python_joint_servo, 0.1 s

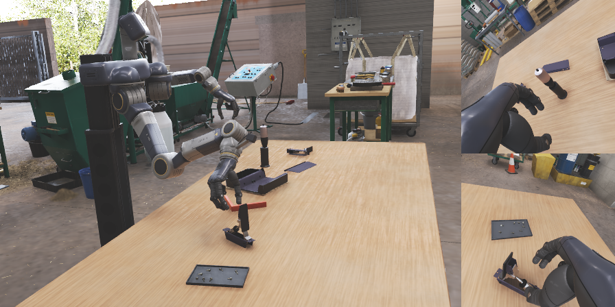R joints 34 43 -13 70 -32 -103 106, 488 -551 120, 29 -23 -93, -67 -74 -2, 40, tips 15 20 124, 24 75 125, 6 75 125, -10 40 66, -21 39 59. L joints 98 95 -80 127 81 -63 33, 382 322 252, 0 0 -100, -100 1 0, 40, tips 15 -19 124, 24 -74 125, 7 -74 125, -10 -40 66, -21 -39 59. Torso joints 555. Base. Camera 656 -1811 580, -12 96 -23, 99 11 -6
right.servo_j([0.585, 0.749, -0.229, 1.214, -0.567, -1.794, 1.854])
right.gripper.move(0.040)
right.move_thumb(0.015, 0.020, 0.124)
right.move_index(0.024, 0.075, 0.125)
right.move_middle(0.006, 0.075, 0.125)
right.move_ring(-0.010, 0.040, 0.066)
right.move_little(-0.021, 0.039, 0.059)
left.servo_j([1.714, 1.657, -1.395, 2.219, 1.408, -1.103, 0.582])
left.gripper.move(0.040)
left.move_thumb(0.015, -0.019, 0.124)
left.move_index(0.024, -0.074, 0.125)
left.move_middle(0.007, -0.074, 0.125)
left.move_ring(-0.010, -0.040, 0.066)
left.move_little(-0.021, -0.039, 0.059)
torso.move(0.555)
base.move(0.000, 0.000, 0.000)

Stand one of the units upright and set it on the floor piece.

right.servo_j([0.562, 0.769, -0.221, 1.093, -0.580, -1.774, 1.933])
right.gripper.move(0.043)
right.move_thumb(0.015, 0.018, 0.124)
right.move_index(0.024, 0.076, 0.125)
right.move_middle(0.006, 0.076, 0.125)
right.move_ring(-0.010, 0.040, 0.067)
right.move_little(-0.020, 0.039, 0.059)
left.servo_j([1.716, 1.657, -1.394, 2.220, 1.410, -1.103, 0.581])
left.move_index(0.024, -0.073, 0.125)
